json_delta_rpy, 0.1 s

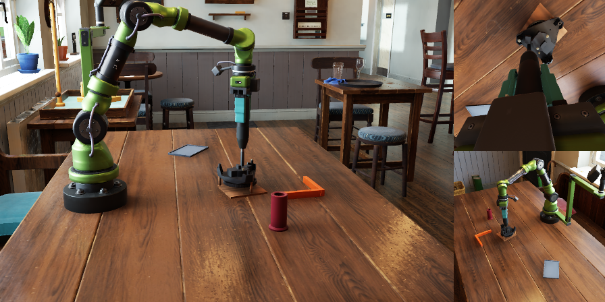R 422 95 212, -1 0 -100, -45 -89 0, 36. Camera 201 -1313 489, 12 96 -26, 99 -12 0

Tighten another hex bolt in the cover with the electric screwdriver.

{"arm": {"position": {"x": -0.3, "y": -0.3, "z": -0.6}, "grip": 0.00}}
